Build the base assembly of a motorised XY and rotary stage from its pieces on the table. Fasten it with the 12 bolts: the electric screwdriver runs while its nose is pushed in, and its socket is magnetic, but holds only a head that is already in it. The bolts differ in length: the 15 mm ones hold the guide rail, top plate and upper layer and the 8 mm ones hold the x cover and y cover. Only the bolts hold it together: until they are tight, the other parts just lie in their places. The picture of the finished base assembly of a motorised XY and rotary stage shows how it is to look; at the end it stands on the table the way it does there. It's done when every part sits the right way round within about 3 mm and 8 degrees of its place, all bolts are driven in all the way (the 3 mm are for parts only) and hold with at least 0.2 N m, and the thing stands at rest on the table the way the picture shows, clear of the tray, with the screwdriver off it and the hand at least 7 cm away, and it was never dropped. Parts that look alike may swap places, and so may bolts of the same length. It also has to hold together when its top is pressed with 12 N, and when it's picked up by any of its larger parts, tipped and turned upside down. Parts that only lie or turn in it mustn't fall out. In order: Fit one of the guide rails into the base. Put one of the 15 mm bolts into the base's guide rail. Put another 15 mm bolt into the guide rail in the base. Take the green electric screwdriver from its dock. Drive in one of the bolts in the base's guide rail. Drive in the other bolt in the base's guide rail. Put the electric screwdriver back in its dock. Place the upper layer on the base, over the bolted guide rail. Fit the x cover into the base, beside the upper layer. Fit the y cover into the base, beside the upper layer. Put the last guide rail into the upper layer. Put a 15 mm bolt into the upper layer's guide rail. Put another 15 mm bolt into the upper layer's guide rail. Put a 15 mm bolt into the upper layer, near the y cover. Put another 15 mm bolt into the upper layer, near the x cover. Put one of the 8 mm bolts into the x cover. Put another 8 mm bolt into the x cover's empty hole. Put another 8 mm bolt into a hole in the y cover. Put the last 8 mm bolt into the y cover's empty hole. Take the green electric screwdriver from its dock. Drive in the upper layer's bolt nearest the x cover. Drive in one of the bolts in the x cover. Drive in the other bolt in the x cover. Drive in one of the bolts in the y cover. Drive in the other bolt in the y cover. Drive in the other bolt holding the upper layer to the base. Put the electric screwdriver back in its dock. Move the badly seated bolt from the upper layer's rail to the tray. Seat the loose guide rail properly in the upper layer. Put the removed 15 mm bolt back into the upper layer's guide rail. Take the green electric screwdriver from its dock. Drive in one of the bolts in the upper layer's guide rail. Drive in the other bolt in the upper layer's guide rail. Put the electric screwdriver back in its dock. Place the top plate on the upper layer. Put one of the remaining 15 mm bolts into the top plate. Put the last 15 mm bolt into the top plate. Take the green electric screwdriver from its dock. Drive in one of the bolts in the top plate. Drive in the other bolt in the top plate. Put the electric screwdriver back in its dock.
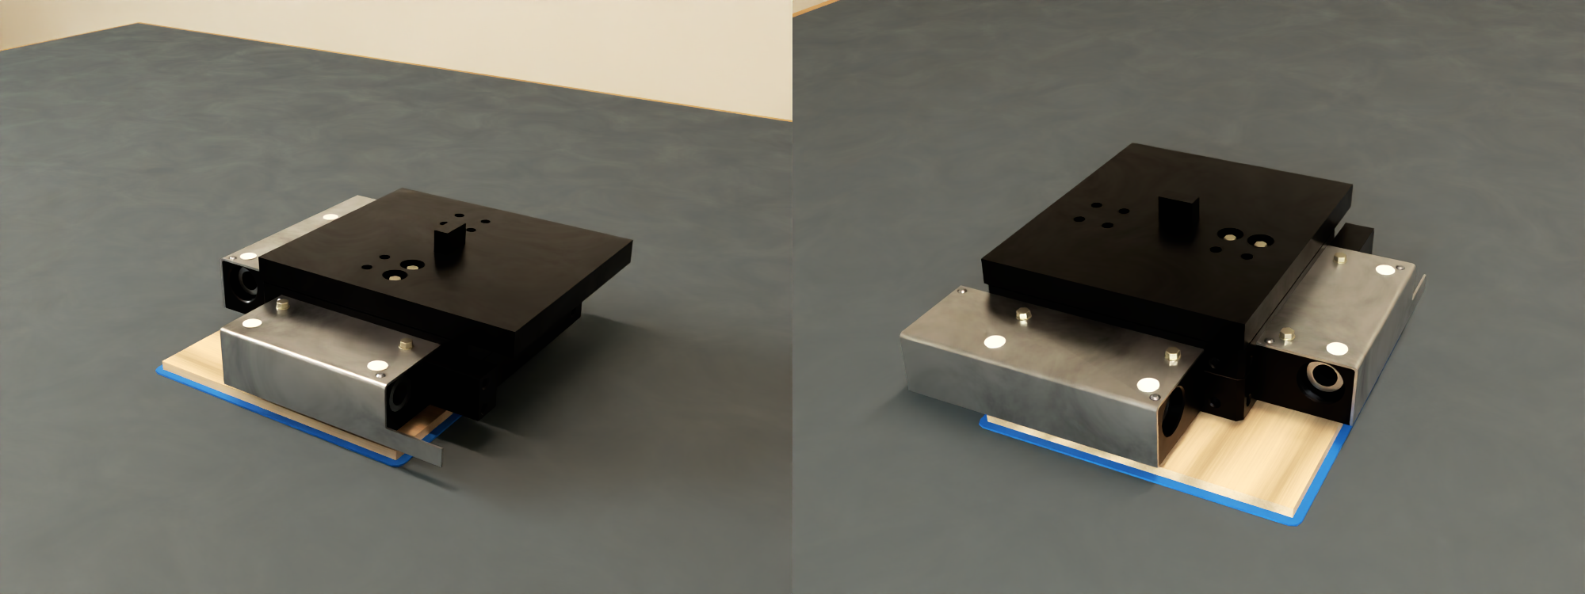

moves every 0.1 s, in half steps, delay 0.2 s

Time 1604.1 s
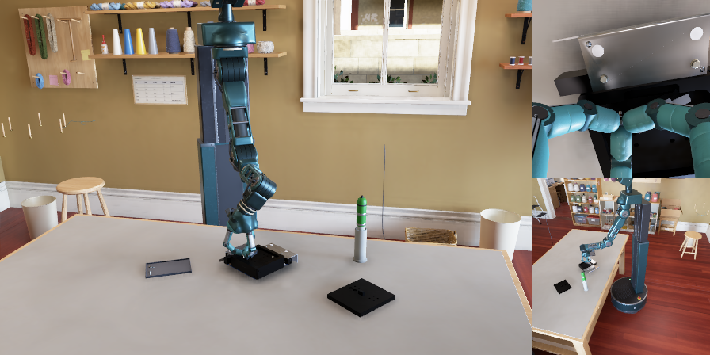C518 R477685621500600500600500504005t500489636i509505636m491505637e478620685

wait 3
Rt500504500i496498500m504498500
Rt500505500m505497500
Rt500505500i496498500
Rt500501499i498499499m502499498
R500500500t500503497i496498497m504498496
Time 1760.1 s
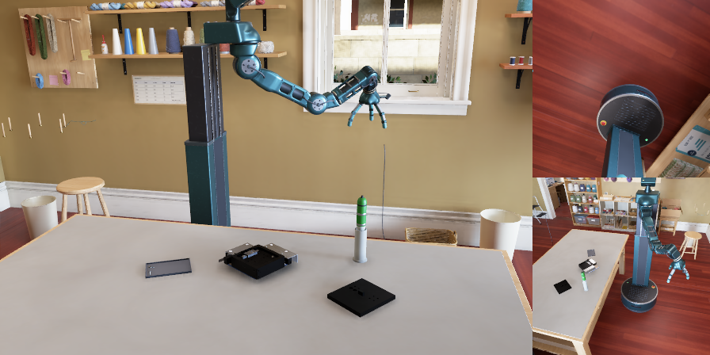C518 R620620822500600503465503406148t500409648i579545648m421545649e556590792

R501500494 B572500500
B568500499
R498498498 B564500500
B558500500
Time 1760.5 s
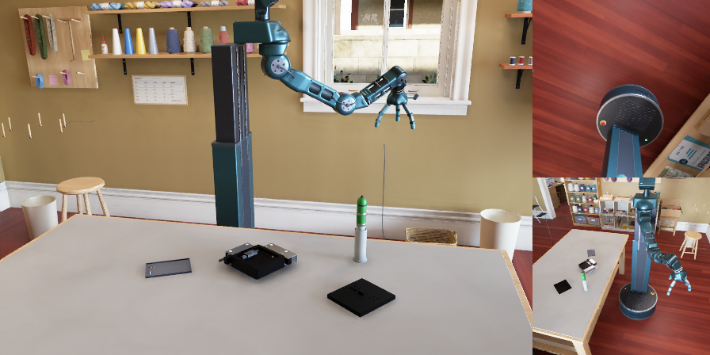C518 R650620813500600503466503406148t500409648i579545648m421545649e585590783

B553500500
B545500500
B538500500
B529500500
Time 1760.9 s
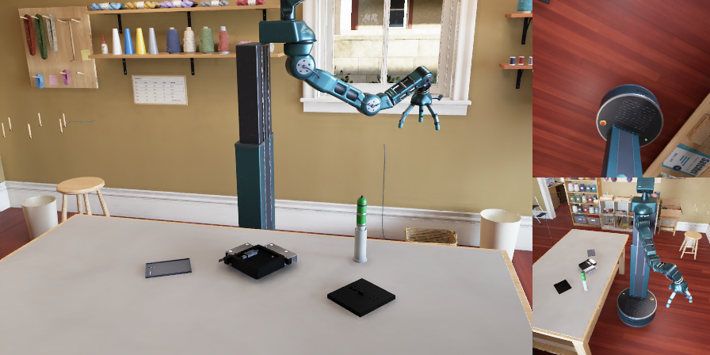C518 R674620807500600503466503406148t500409648i579545648m421545649e609590777

B520500500
B511500500
R496496499 B505500497
R498496492500502500500 B504500490
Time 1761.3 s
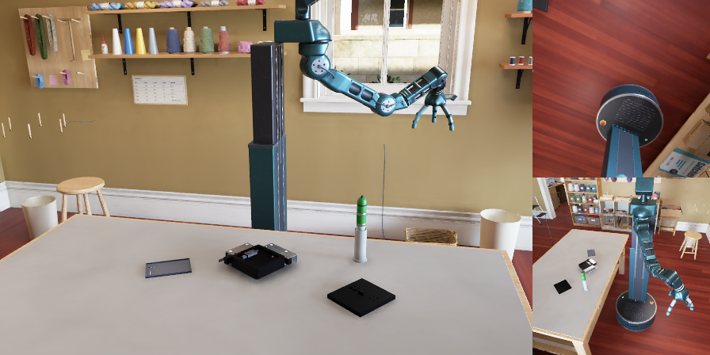C518 R686620803499600503466503406148t500409648i579546648m421545649e621590773

R503498477500506500500 B508500480
R510502459500508500500 B514500470
R515504447500508500500 B519500461
R513504447500508500500 B523499452
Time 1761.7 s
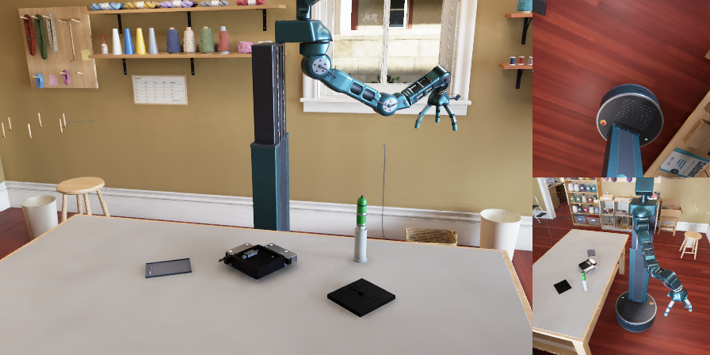C518 R689619798500600503462502408148t500409648i579545648m421545649e624590770

R509502450500510500500 B527499444
R502498455500510500500 B531499437
R500498461500508500500 B535498432
R499500461500506500500 B538498423
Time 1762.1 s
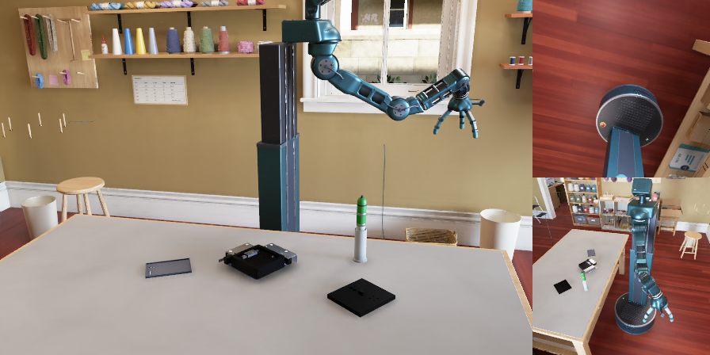C518 R702620763500600502445502417148t500409648i579545648m421545649e632590749

R499502461500506500500 B540497420
R498502467 B541497417
R494498475500504500500 B542497415
R492498486 B542497414
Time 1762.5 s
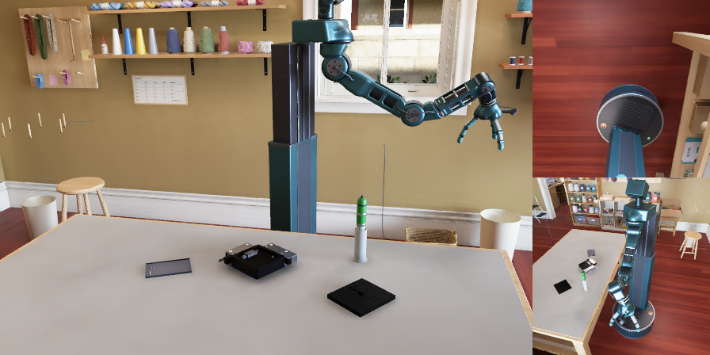C518 R710620715501600502425502433148t500409648i579545648m421545649e639590719

R494498492500502500500 B542497414
R496500496 B542497415
R500500500 B541497418
R503500505 B539497421
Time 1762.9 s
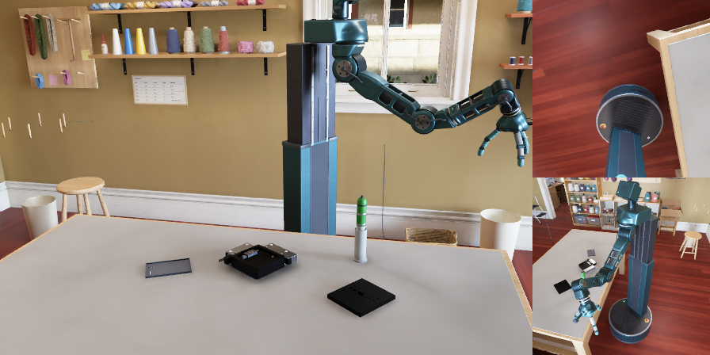C518 R707620663501600502411502455148t500409648i579546648m421545649e640590686

R506498512500498500500 B536497426
R510498518500496500500 B533498433
R515498525498494499500 B530498441
R523498530498492499500 B526498449
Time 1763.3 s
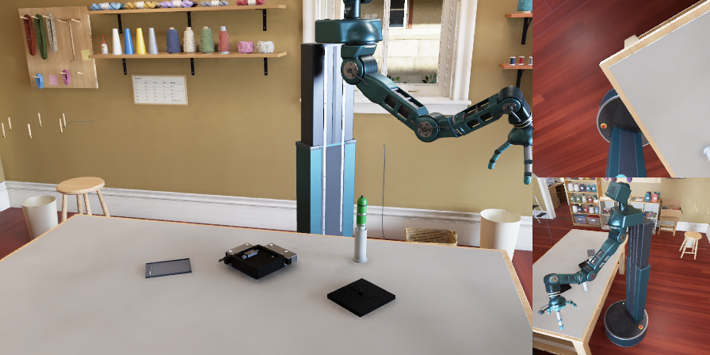C518 R695620620502600502403502477148t500409648i579546648m421545649e635590658

R527498528500492500500 B522499457
R530498530500492500500 B517499466
R534498535500492500500 B512499475
R534498536500492500500 B507499485
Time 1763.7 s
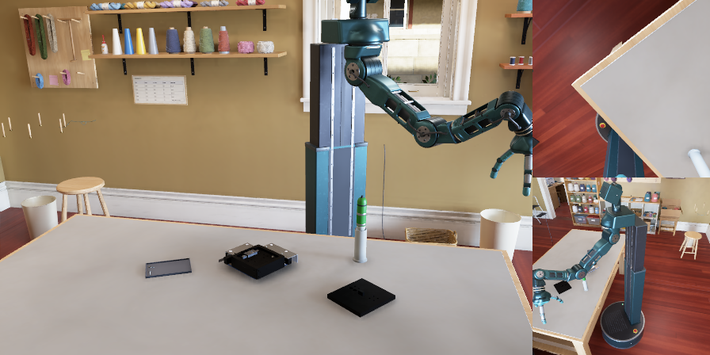C518 R686620597502600501401502487148t500409648i579546648m421545649e631590641

R536498538500492500500
R535498535500492500500
R528500529500494500500
R516500516
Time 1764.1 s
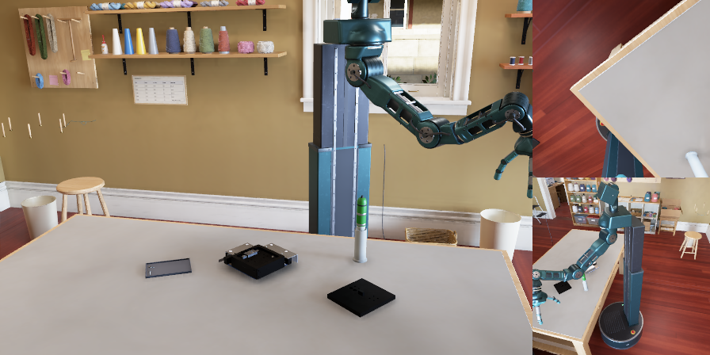C518 R689620595502600502401502486148t500409648i579546648m421545649e632590638

R505502504500498500500
R500500500
hold
hold
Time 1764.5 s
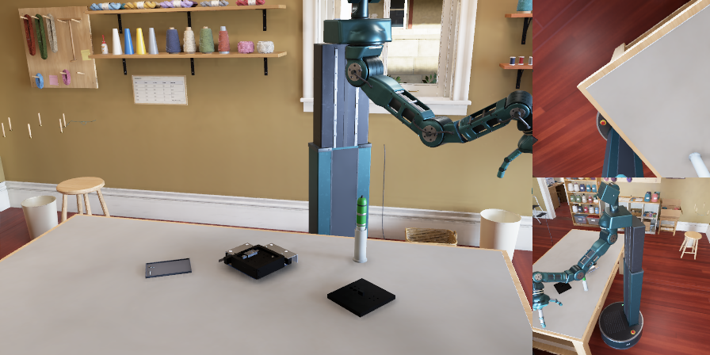C518 R693620599502600502401502483148t500409648i579546648m421545649e634590640

hold
hold
B500500500
hold
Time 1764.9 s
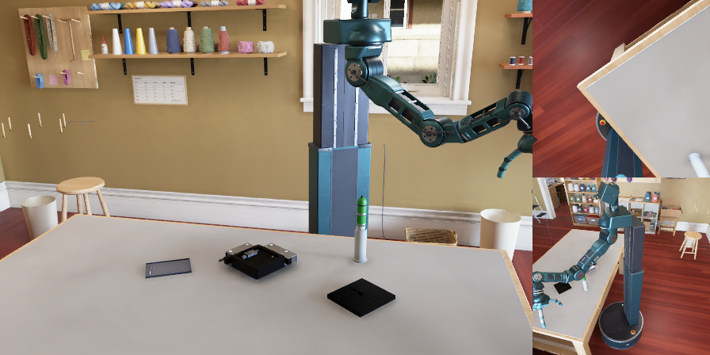C518 R693620599502600502402502483148t500409648i579546648m421545649e634590640

hold
hold
hold
hold
hold
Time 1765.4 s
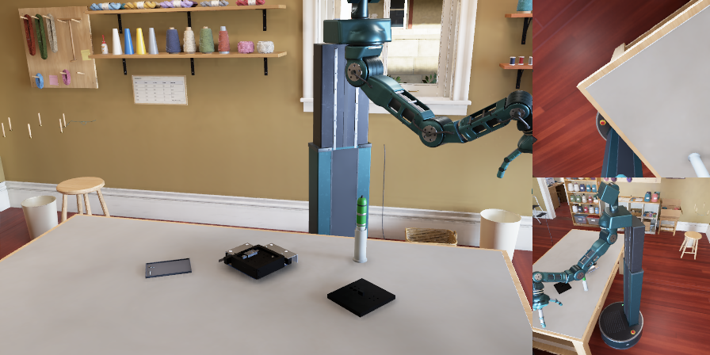C518 R693620599502600502402502483148t500409648i579546648m421545649e634590640

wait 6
R492502497500494500500
R477510494500482500500
R455520489500466500500
R434530484501450498500
R423536472499442496500
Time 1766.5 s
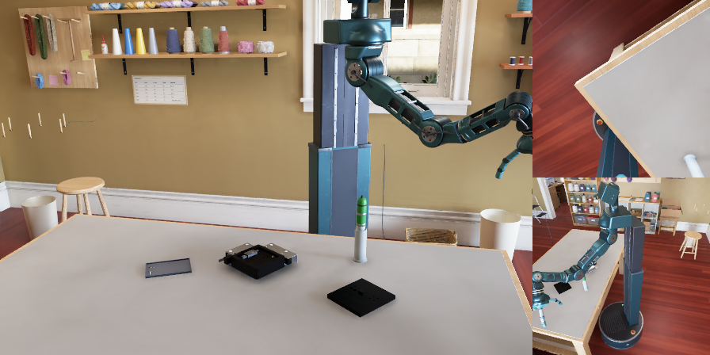C518 R691621599502600502403502477148t500409648i579546648m421545649e633590639

R426540458494438492500
R435542444487440489500
R446544429479446489500
R449546419472450490500
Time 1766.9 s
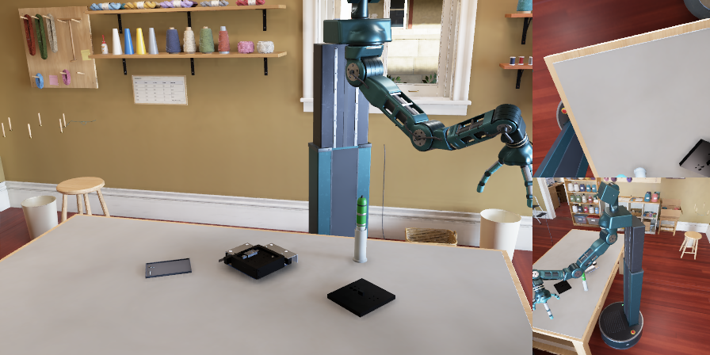C518 R677628593504600501419504442148t500409648i579546648m421545649e625592635

R445546418466452495500
R437546424465448503500
R434546433465446509500
R431542441467442516500
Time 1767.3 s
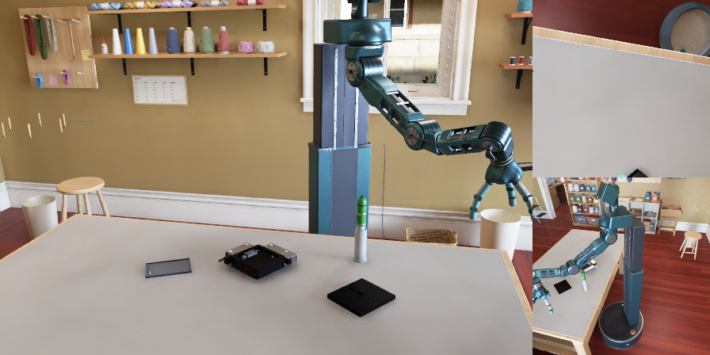C518 R666637577513598486445495417148t500409648i579546648m421545649e619589629

R430540451472442520500
R431536462478440522500
R427534471483438524500
R426530481489438526500
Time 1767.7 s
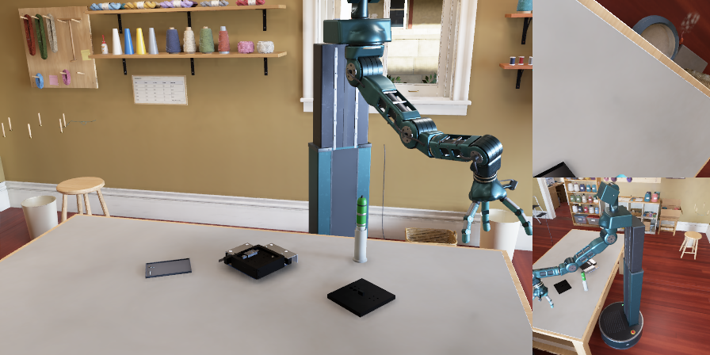C518 R651646564513594470483472405148t500409648i579546648m421545649e615587626

R424528489495438528500
R419530496501438528500
R418528504505438529500
R415526509509438529500
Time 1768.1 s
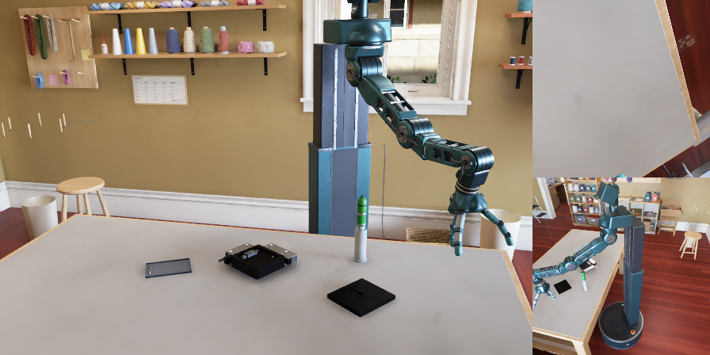C518 R636653559511594467530465411148t500409648i579546648m421545649e612587624

R411526518514440528500
R407524525519442525500
R404524535523446525500
R404522539526450522500
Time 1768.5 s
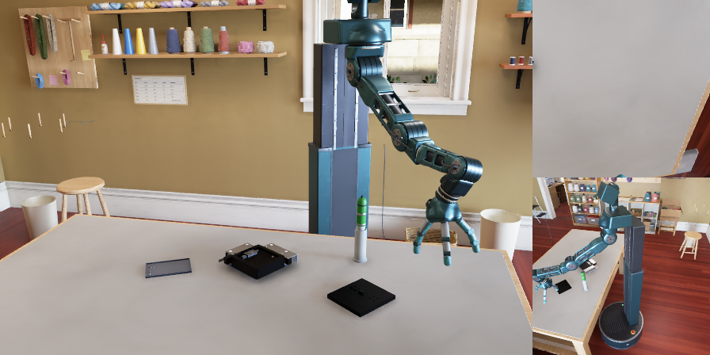C518 R618659561505597477571480432148t500409648i579546648m421545649e608590625

R406524546528454518500
R409528537523452512500
R411534512514444509500
R411538489504436506500
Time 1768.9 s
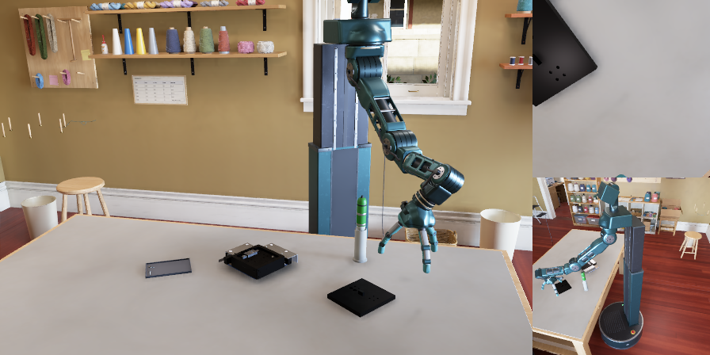C518 R598663570496600496592502461148t500409648i579546648m421545649e601598629

R412540479499432502500
R411540476499430502500
R411538476497432501500
R415540477497434501500
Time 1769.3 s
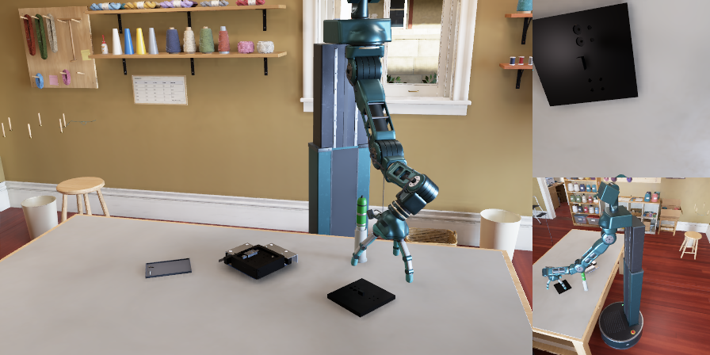C518 R579671570493600500600507503148t500409648i579546648m421545649e593607636

R419544479497438501500
R436544483497450501500
R461544489498468499500
R485536493
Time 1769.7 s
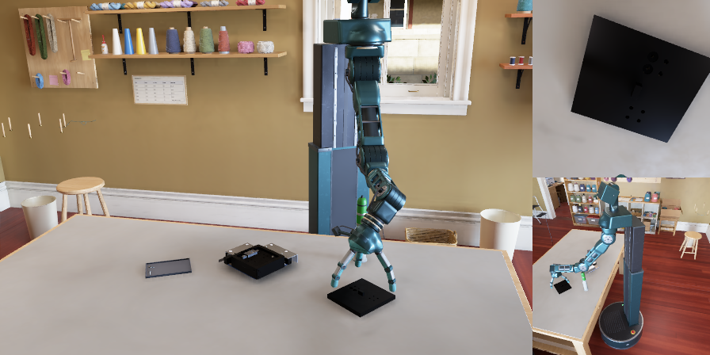C518 R561679565493600497587508548148t500409648i579546648m421545649e583612641

R499518496498496499500
hold
hold
hold
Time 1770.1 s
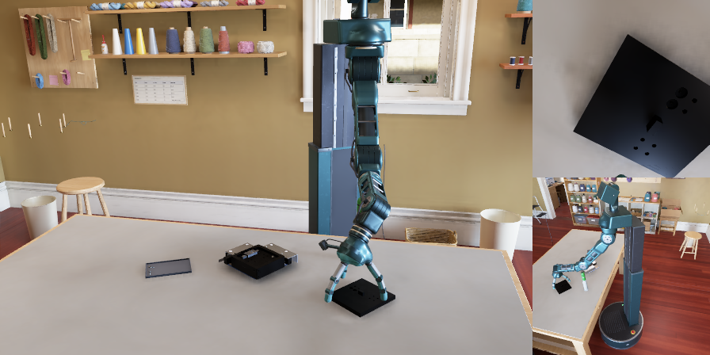C518 R556686563493600495579508560148t500409648i579546648m421545649e580612640

hold
R500500500
hold
hold
hold
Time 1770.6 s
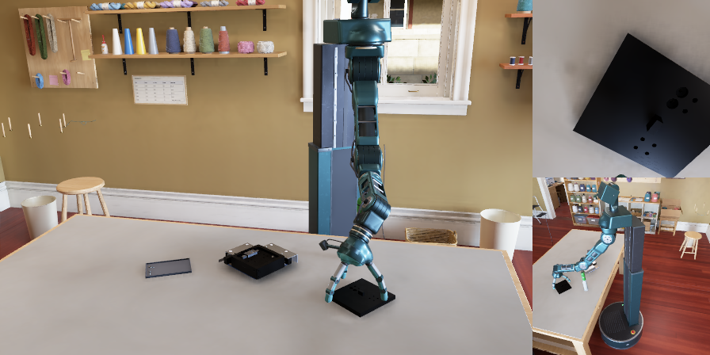C518 R556686563493600495579508560148t500409648i579546648m421545649e580612640

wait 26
R500506500
R498516499
R498524499
R498526499
R501520498
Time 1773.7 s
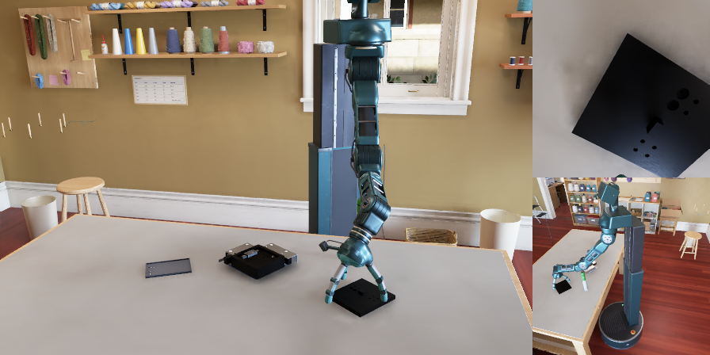C518 R556688563494600495580508560148t500409648i579546648m421545649e580611640

R500514500
R500508500
hold
Rt500506503i495497503m505497503
